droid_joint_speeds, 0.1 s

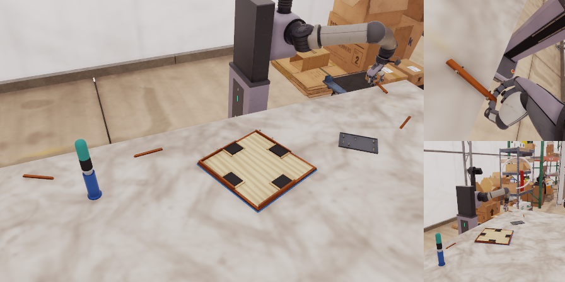R joints 113 44 42 89 -62 -67 -131, 496 -235 -1, 41 -16 -90, -84 32 -44, 0, tips 15 32 89, 17 48 91, 5 38 53, -9 36 47. Torso joints 660. Base. Camera -853 -1494 914, 27 74 -61, 94 -35 0

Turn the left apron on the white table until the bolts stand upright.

[0.24, 0.12, -0.21, 0.54, -0.78, 0.46, 0.74, 1.00, 0.000, 0.000, 0.000, 0.000, 0.000, 0.000, 0.000, 0.000, 0.000, 0.000, 0.000, 0.000, 0.000, 0.000, 0.000, 0.00]
